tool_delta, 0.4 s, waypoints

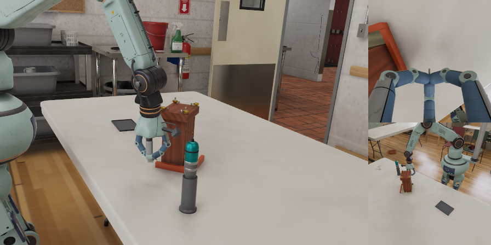R -73 426 991, 5 99 15, -88 11 -45, 0, tips 0 -8 132, 7 4 133, -7 4 132. Base. Camera 494, 2 29 96, 100 -6 0

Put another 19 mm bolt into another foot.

R481482462512472539499t500504497i494497496m505497497 B500500500
